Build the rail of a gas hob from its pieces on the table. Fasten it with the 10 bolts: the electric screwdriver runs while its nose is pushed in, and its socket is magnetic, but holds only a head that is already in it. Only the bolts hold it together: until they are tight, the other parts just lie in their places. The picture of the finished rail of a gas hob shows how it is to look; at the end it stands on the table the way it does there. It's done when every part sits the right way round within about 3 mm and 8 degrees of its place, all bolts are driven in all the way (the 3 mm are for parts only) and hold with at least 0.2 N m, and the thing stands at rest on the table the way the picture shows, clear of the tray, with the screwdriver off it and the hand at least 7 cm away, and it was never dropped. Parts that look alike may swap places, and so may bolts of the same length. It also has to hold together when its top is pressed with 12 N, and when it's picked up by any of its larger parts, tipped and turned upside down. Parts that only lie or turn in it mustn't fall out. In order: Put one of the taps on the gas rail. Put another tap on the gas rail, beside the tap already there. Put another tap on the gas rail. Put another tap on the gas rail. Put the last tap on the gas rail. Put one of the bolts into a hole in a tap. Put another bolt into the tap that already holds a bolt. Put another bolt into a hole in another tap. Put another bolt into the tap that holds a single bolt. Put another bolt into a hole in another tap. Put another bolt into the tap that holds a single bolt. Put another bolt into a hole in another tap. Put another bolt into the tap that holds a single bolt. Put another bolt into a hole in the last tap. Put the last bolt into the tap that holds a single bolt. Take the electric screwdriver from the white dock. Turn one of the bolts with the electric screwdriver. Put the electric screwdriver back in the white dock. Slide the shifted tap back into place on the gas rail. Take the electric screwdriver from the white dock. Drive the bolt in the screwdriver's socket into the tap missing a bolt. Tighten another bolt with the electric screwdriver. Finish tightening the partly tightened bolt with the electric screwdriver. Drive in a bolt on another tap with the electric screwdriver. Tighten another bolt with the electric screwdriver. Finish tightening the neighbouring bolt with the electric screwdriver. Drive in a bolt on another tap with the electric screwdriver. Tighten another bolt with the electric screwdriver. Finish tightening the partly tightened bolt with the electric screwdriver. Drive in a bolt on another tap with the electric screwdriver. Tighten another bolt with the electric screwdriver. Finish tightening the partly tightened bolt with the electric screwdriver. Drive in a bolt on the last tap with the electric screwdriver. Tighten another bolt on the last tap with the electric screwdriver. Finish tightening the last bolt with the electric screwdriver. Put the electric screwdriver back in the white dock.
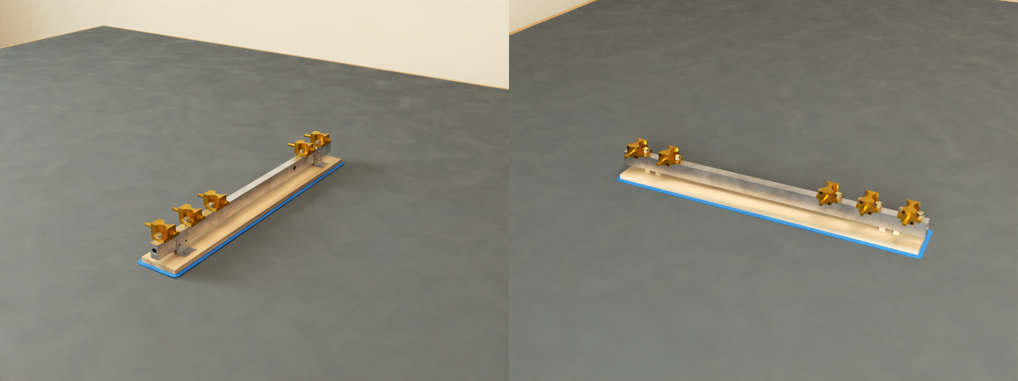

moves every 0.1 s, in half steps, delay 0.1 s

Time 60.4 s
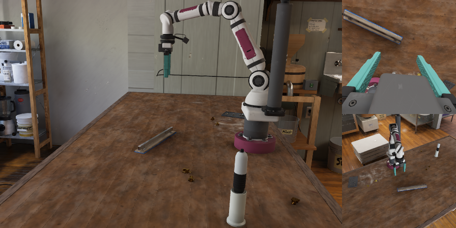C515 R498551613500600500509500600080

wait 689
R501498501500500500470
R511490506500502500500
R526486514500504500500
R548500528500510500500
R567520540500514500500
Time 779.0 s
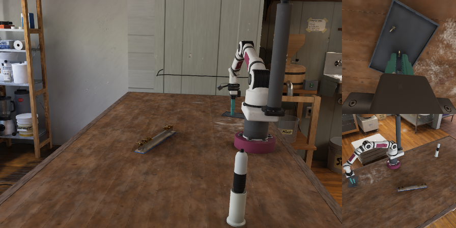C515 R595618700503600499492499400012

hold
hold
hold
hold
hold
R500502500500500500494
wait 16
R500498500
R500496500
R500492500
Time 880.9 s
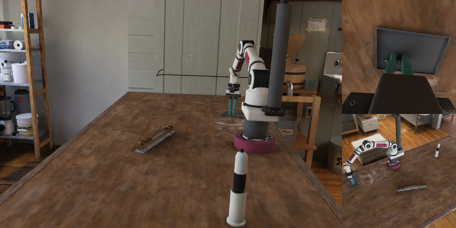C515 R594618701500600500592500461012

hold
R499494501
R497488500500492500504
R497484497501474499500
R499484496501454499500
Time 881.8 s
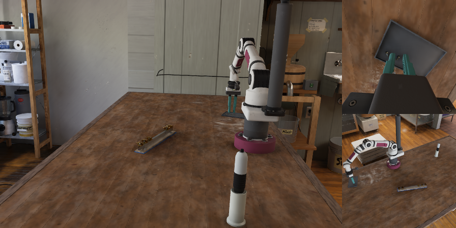C515 R593614700500600501600500503016

R499498499500428500500
R499498499500428500500
R497498497499428499500
R499498496499428499500
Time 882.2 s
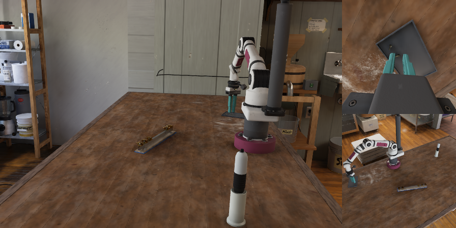C515 R593613700500600501585500553016

R499498496500428500500
R499498496500428500500
R497500497500428500500
R497500497500428500500
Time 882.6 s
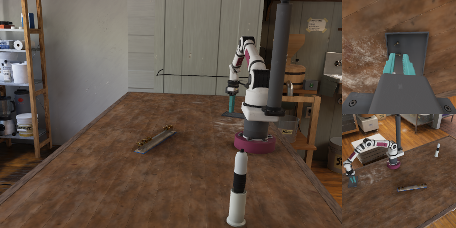C515 R592613699499600500547500588016

R499502496500428500500
R499502496501428499500
R499500496501428499500
R499500496500428500500
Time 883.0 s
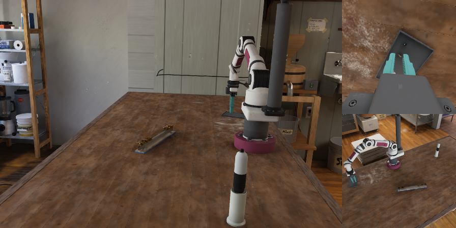C515 R591613698499600500496500600016

R500500497500428500500
R500502497500428500500
R499502496500426500500
R497506497500430500500
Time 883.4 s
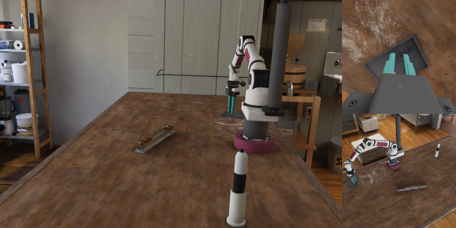C515 R591613697499600500446500584016

R497508497500440500500
R500510497500454500500
R500506497500474500500
hold
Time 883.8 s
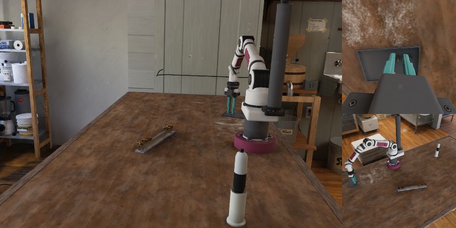C515 R591615696499600499414499551016

hold
hold
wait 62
R500502500500502500493
R501508501
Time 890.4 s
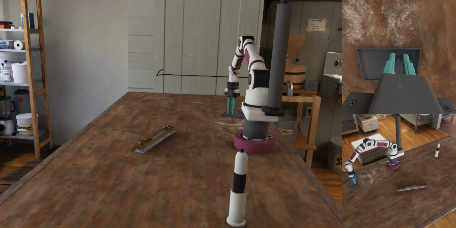C515 R591615696499600499413499550016

R501512501500504500500
R500510500
R500508500501504499500
R500506500
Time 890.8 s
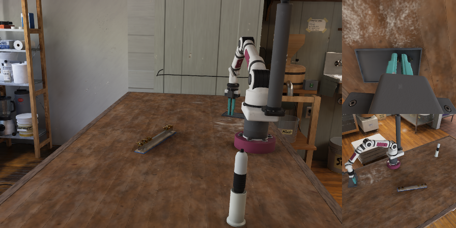C515 R591617696499600499414499552009

hold
hold
R500500500500500500491
hold
hold
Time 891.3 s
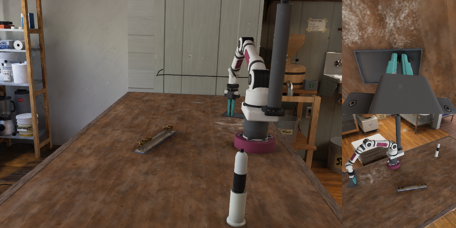C515 R591618696500600500415500553009

hold
hold
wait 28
R500500500500500500515
R500500500500500500510
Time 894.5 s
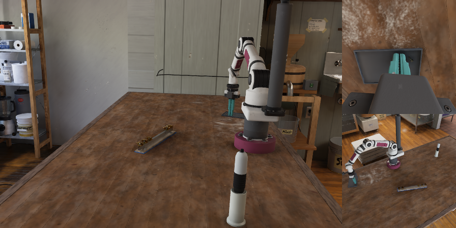C515 R591618696500600500415500553002

hold
hold
hold
R503498503499500501500
R504498507
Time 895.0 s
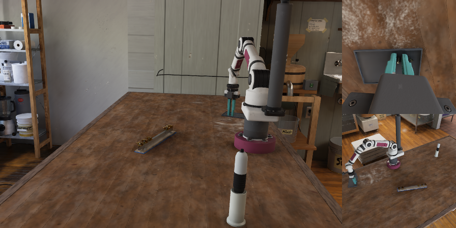C515 R591618696499600500415500553012

R507498513496500501500
R509500514496500501500
R507500513
R506500511499500501500
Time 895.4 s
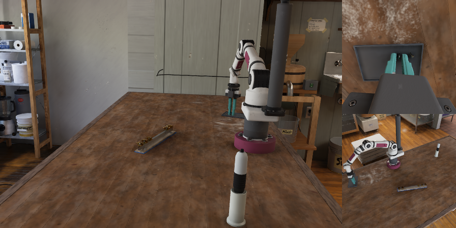C515 R592617698498600497415500553012

R506504508
R501506504
hold
R500504500
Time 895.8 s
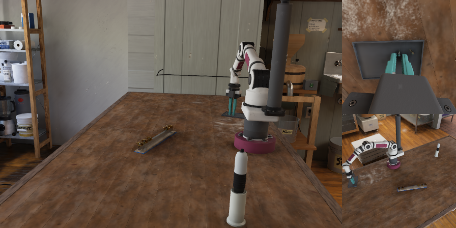C515 R593618700498600497415500553011

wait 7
R500504500500500500495
hold
hold
hold
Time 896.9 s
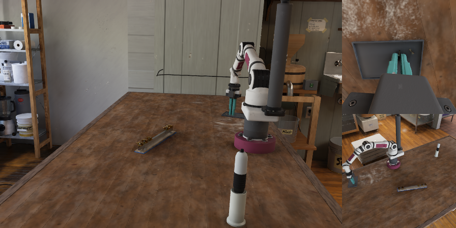C515 R593618700498600497415500553006

hold
R501504499500500500497
hold
hold
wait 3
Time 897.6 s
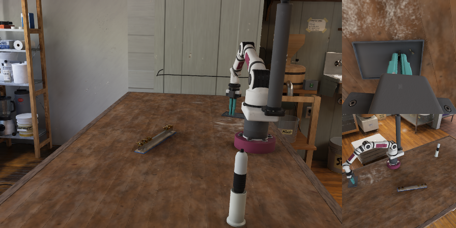C515 R593618700498600497415499553006

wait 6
R500502500
R500498500
R500494500
R500492500
R497488497500502500500
R489476492501506499500
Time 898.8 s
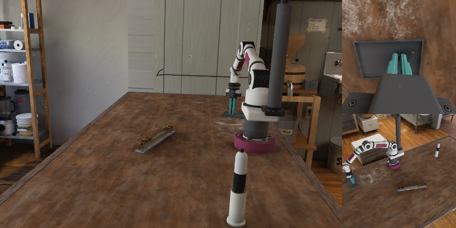C515 R593617700498600497415500553006

R476464482504512496500
R463464466510526493500
R456468457514540489500
R454476455514546486500
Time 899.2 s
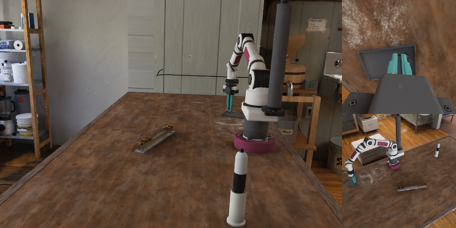C515 R587610695502600503423500564006

R457484455513546484500
R458488457513546484500
R458490457511546483500
R456490451508550480500
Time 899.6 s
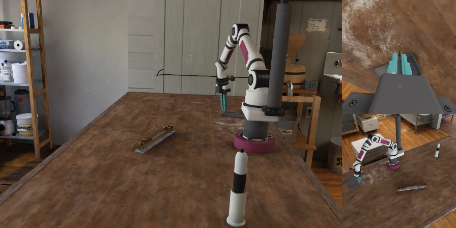C515 R578607686516598510449499586006

R453488445507556476500
R447488440505562472500
R444490434503564472500
R444492431500566472500
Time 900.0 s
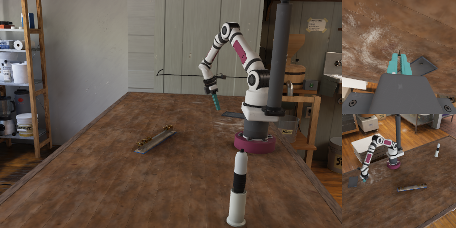C515 R568604675537593505487500599006

R444496429495566470500
R443496427491566469500
R441494426488566472500
R437496424484568473500
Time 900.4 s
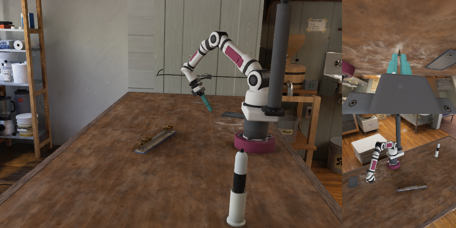C515 R556602660554582482533499594006

R435496423483568475500
R434496422479566476500
R434496422476566479500
R430498423472568483500
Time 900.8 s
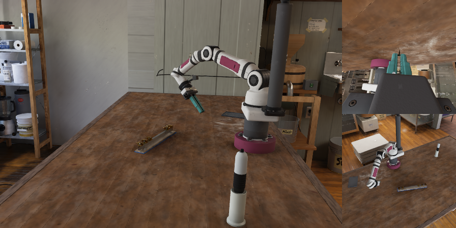C515 R543601645551568447572499569006

R427500426470568488500
R426500427470568490500
R424498429470568493500
R423498433470564496500
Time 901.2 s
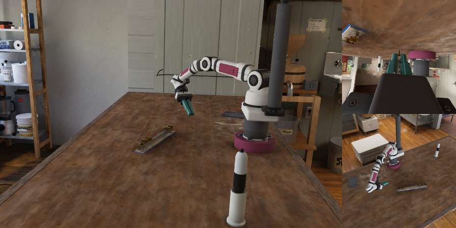C515 R528601630525551417596500529006

R423500439472560500500
R424504440473558502500
R429506447476552505500
R437510455482542504500
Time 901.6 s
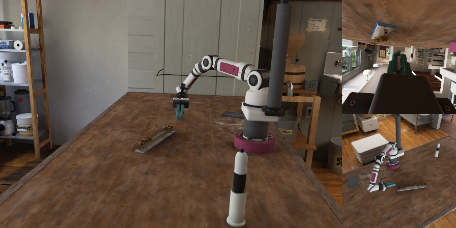C515 R513602616490533406599499489006

R450514465489530503500
R466516478494518503500
R479516488
hold
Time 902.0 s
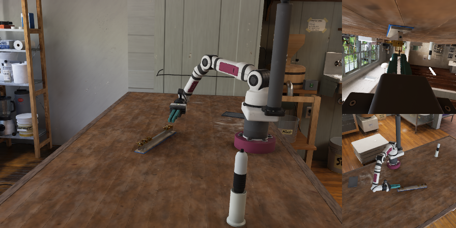C515 R504605609473525407596499472006

hold
hold
hold
hold
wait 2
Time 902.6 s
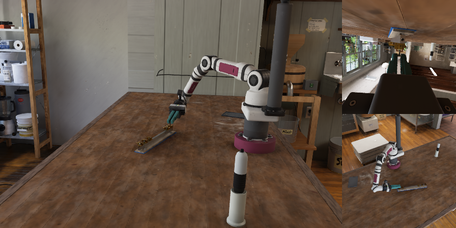C515 R504606609472525407596500471006

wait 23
R500502500
R499506499501500501500
R499508499500502503500
R500508500
R501508501
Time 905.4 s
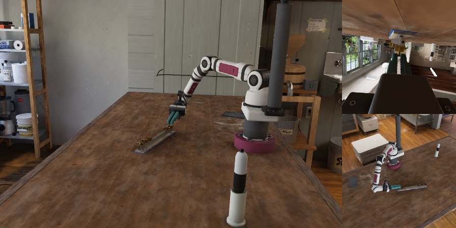C515 R503607609471525408596501470006

hold
R500504500
hold
hold
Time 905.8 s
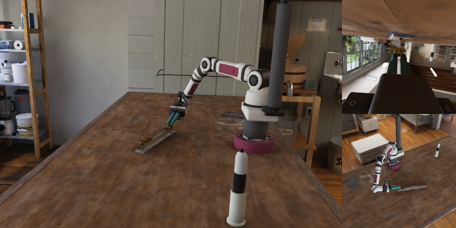C515 R503608609471525408595501470006

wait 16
R500500500501500501500
R500500500503498500500
hold
hold
hold
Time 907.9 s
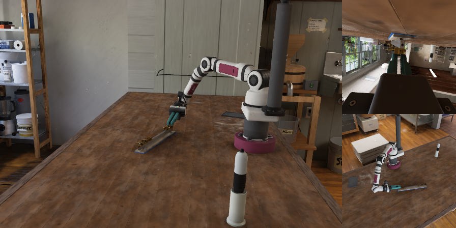C515 R503608609472526408596502471006

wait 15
R500500500500500500503
hold
hold
hold
hold
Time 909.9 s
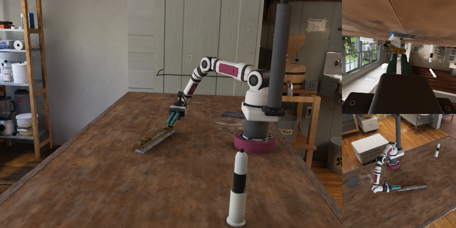C515 R503608609472526408596502471008

hold
hold
hold
hold
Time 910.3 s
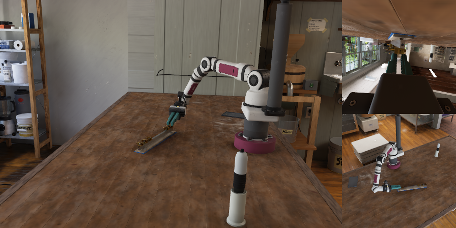C515 R503608609472526408596502471008

hold
hold
hold
hold
